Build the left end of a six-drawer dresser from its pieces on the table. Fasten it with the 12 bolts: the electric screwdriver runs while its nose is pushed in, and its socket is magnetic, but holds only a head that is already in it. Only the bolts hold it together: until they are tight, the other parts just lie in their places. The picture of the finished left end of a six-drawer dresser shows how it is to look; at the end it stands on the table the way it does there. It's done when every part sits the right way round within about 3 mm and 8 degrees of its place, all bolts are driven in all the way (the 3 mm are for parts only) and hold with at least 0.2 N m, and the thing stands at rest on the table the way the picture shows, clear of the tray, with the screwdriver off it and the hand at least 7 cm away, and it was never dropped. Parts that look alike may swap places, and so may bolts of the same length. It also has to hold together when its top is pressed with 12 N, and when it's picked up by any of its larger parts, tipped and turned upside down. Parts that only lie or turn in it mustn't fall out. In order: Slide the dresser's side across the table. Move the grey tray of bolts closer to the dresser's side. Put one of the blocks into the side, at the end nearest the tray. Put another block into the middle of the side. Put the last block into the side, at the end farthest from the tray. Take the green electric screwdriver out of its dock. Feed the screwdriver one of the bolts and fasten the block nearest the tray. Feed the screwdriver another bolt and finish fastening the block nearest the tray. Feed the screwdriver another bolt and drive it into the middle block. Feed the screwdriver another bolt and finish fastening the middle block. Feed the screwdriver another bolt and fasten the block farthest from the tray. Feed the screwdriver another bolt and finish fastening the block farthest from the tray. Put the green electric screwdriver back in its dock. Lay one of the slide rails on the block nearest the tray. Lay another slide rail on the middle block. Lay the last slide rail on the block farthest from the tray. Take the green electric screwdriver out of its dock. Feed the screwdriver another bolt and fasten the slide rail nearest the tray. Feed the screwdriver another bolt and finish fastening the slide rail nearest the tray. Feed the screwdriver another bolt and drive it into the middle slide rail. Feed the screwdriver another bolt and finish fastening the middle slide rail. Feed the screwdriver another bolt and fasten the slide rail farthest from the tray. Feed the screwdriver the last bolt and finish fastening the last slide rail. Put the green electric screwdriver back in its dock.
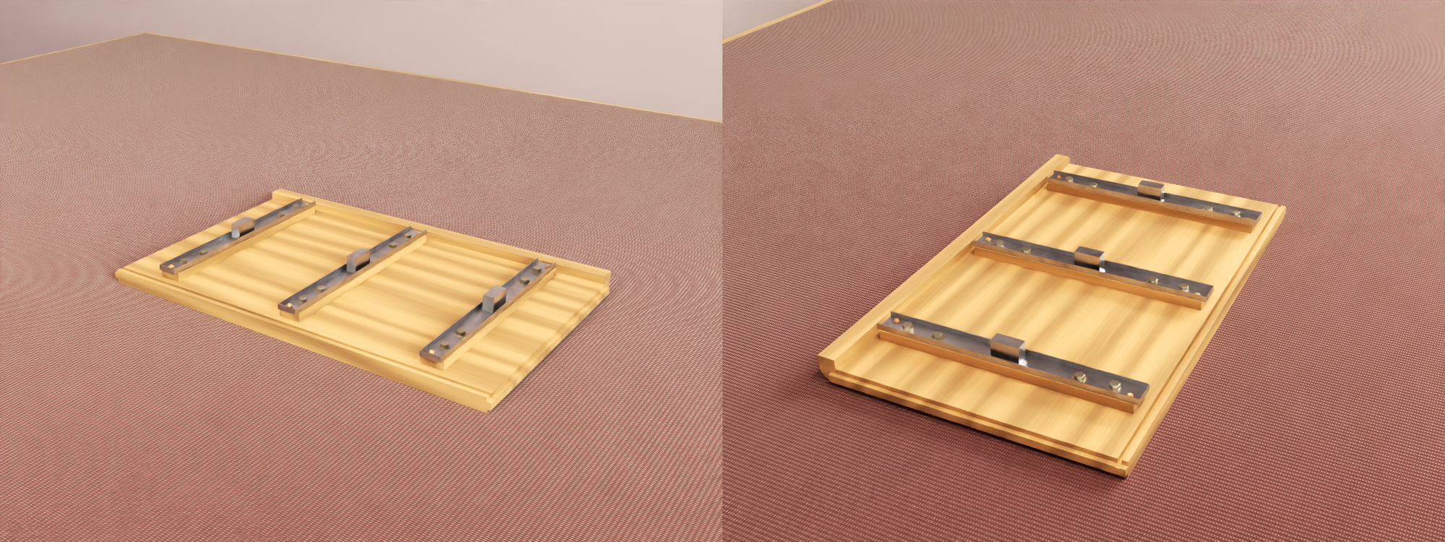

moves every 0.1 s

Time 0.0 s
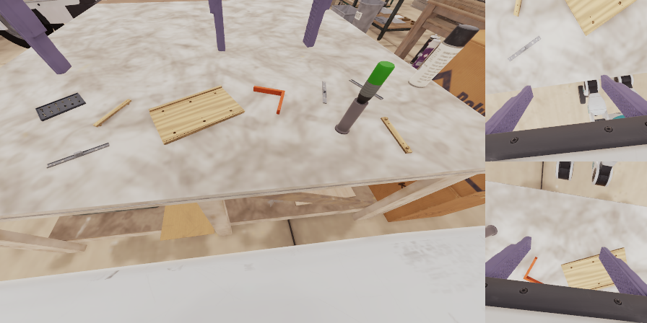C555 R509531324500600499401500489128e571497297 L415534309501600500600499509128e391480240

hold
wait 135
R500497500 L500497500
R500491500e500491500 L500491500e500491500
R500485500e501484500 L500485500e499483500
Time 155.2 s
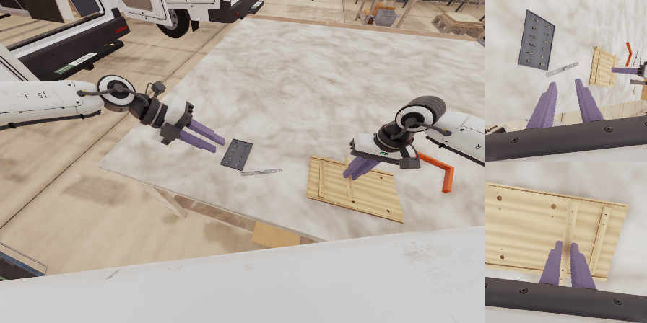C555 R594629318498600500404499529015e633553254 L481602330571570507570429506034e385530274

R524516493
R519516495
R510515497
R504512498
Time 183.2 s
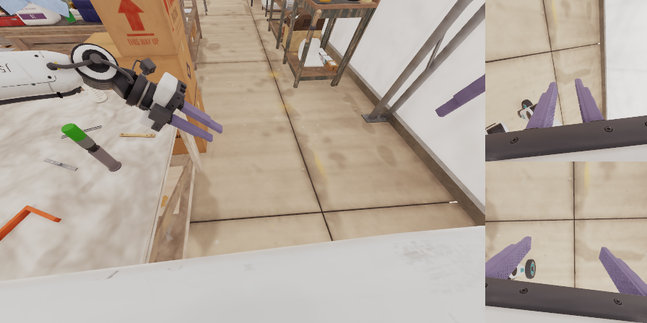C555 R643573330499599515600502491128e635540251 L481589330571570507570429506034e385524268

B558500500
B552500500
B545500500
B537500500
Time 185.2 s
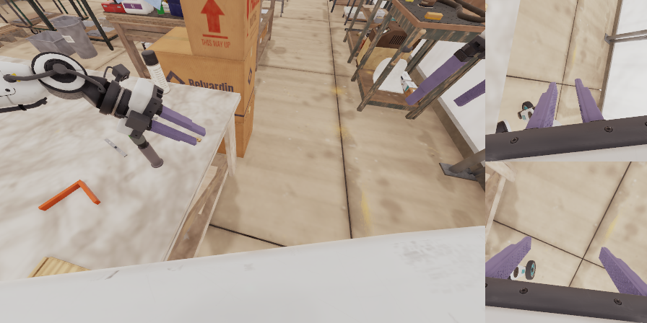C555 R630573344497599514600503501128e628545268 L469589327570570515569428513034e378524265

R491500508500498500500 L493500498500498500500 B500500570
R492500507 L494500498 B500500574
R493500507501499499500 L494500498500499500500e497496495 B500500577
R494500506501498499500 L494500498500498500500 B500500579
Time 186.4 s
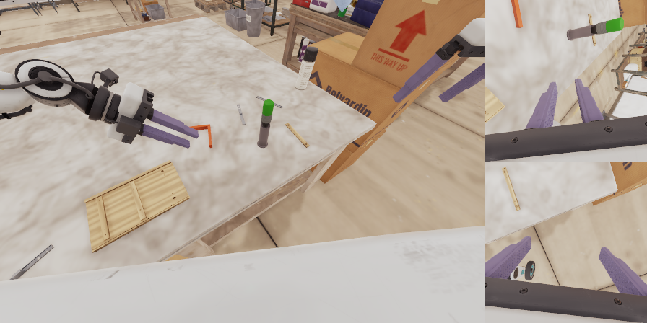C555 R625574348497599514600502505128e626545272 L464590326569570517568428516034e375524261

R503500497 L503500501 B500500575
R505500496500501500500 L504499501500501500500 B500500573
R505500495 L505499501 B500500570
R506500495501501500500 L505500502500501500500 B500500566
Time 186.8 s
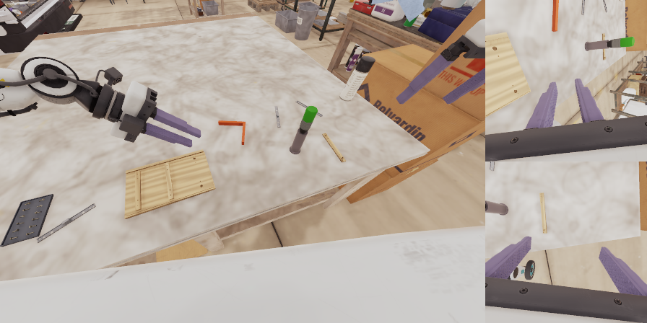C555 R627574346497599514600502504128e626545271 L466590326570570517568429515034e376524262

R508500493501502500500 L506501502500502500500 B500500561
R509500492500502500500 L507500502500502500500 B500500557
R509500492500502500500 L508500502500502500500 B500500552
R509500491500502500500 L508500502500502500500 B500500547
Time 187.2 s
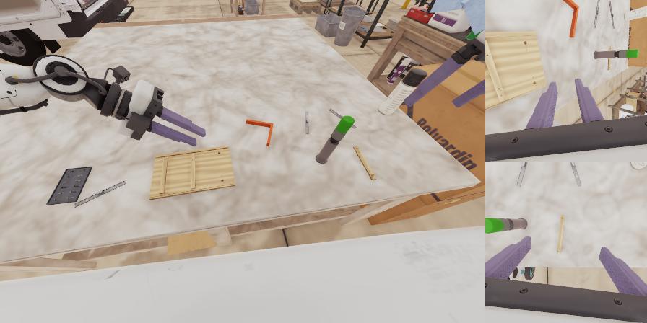C555 R631574343498599515600502501128e628545268 L470590327570570514569428512034e377524264

R510500490500502500500 L509500502500502500500 B500500542
R510500490500502500500 L509500502500502500500 B500500536
R510500489500502501500 L510500502500503500500 B500500530
R511500488500503501500 L511500503500503500500 B500500524
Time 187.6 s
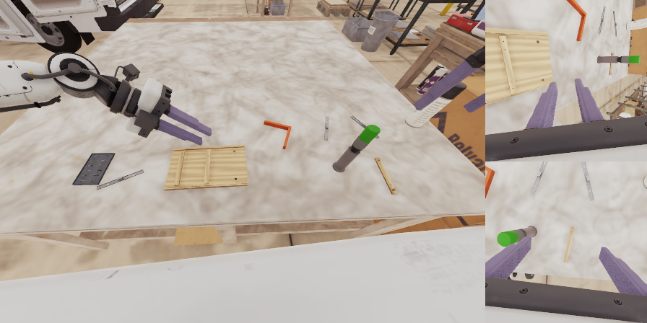C555 R635574338498599515600503497128e630545264 L474590328571570511569428510034e379524266

R512500488500503500500 L511500503500502500500 B500500518
R512500487500503500500e506500487 L511500502500502500500 B500500512
R512500486500503500500 L511500502500503500500e509497510
R512500487500502500500e506496485 L511499502500503500500
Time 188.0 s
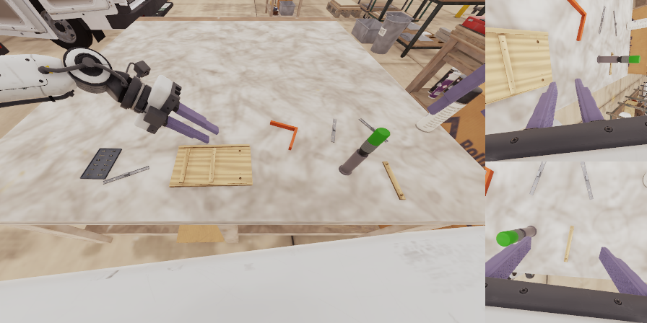C555 R641573332499599515600502493128e633543259 L479589329571570508569428507034e382524269

R510500489500502500500 L510499502500502500500
R505501494 L505501501
R502499498 L501500501
hold
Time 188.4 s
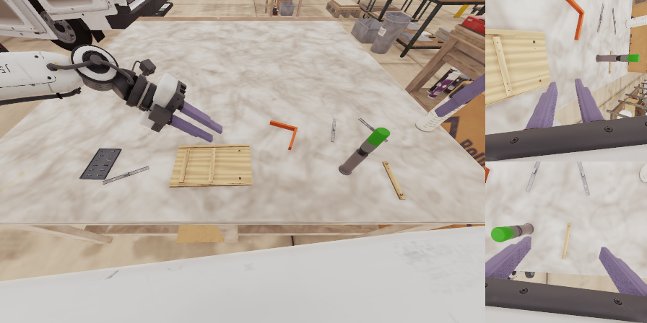C555 R643573330499599515600502492128e634542256 L481589330571570507570428506034e384523271

R500500499 L501500500500501500500
hold
L500500500
hold
L500500500
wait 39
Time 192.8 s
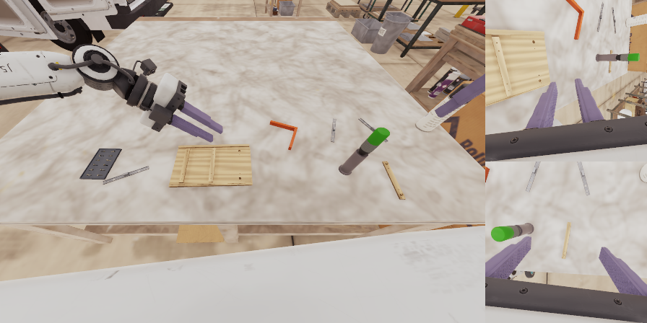C555 R643573330499599515600502492128e634541256 L481589330571570507570428506034e384524272

R501504499
R501510499499500500500
R502520498498500500500
R503530497497501500500
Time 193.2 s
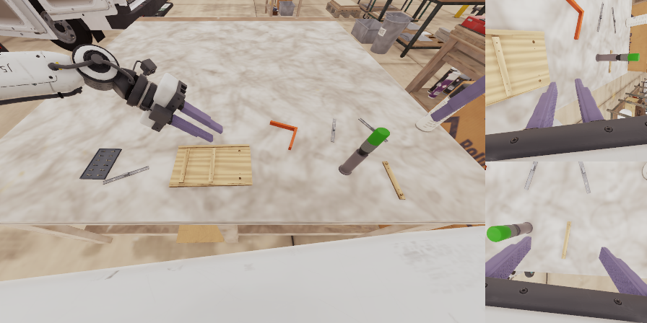C555 R643578329499599513600502492128e635541254 L481589330571570507570428506034e384524272

R502539496497501500500
R502547495496500499500
R502550495496500499500
R502551496496501500500
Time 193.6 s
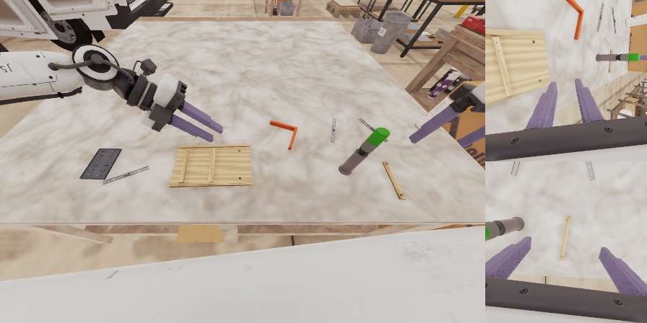C555 R644598327500600507600501491128e636542250 L481589330571570507570428506034e384524272

R502546496496501500500
R502540497497500500500
R502529498498500499500
R501518499
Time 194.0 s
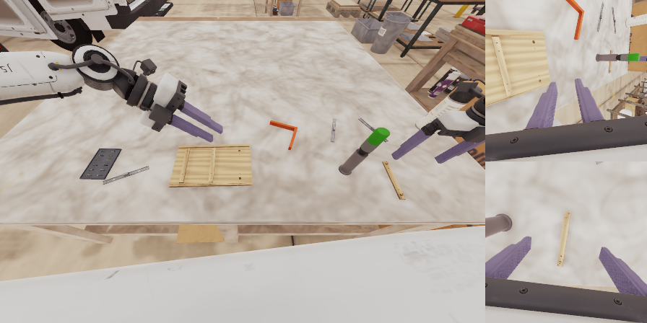C555 R645615326500600502599500490128e635546251 L481589330571570507570428506034e384524272

R501509499499500500500
hold
hold
hold
hold
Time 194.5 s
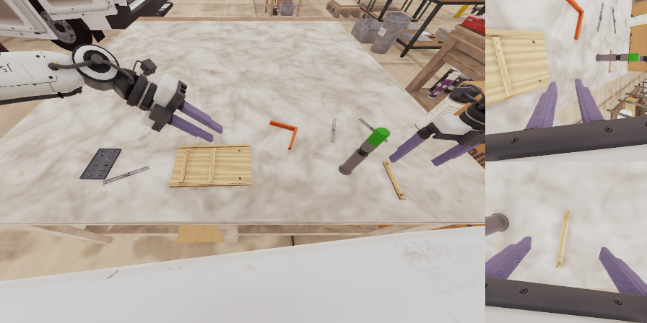C555 R645618325500600501599500490128e635547252 L481589330571570507570428506034e384524272

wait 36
R500501500500500500460
R499505501500500500460
R499510502500500500460
R498520504
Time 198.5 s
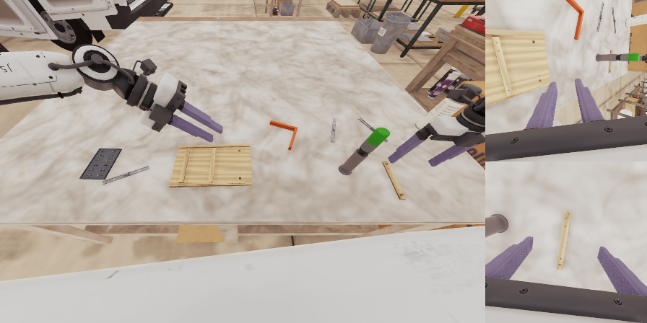C555 R645620326500600501599500490111e634548252 L481589330571570507570428506034e384524272

R498529505500500500460
R498532506500500500460
R499531506501500499460
R499525504501499499479
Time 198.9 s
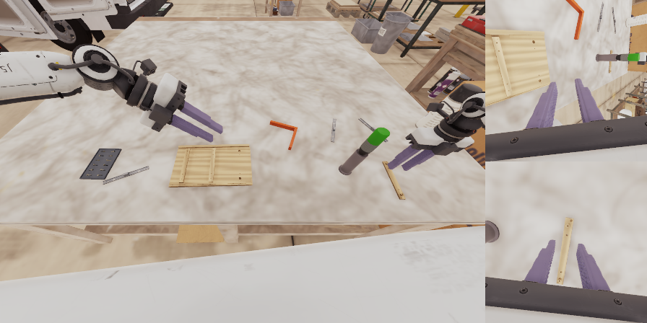C555 R644633328500600501599500490031e632554256 L481589330571570507570428506034e384524272

R500517502
R500512501500500500500
R500510500
R500507500
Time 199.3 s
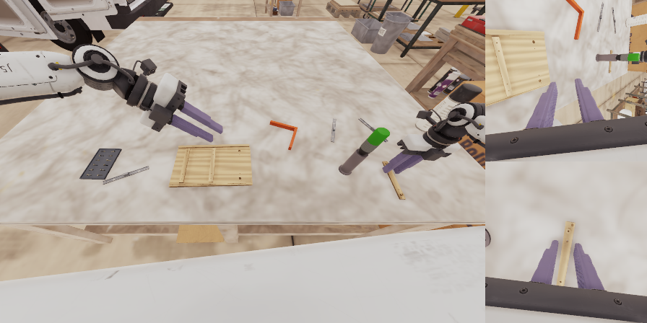C555 R644640329500600501600500491030e631557257 L481589330571570507570428506034e384524272

R500505500
hold
hold
R500500500500500500470
hold
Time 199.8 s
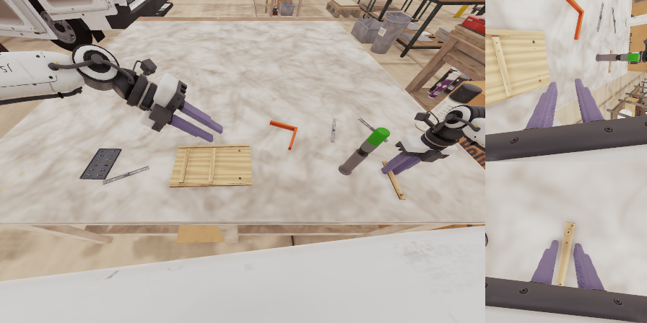C555 R644641329500600501600500490030e631557257 L481589330571570507570428506034e384524272

hold
hold
hold
hold
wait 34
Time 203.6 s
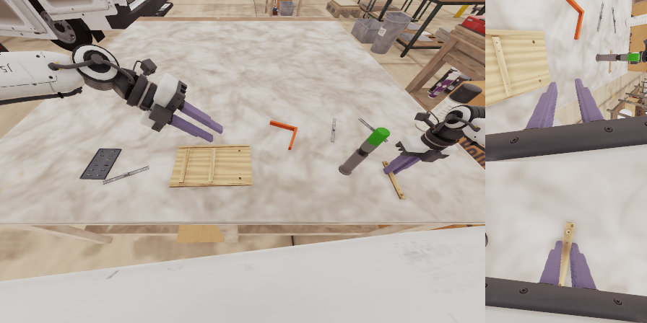C555 R644641329500600501600500490015e631557257 L481589330571570507570428506034e384524272

hold
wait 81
R500499500 L500500500499499500526
R500496500 L500501498497498499500
R500491500 L500503496493497499500
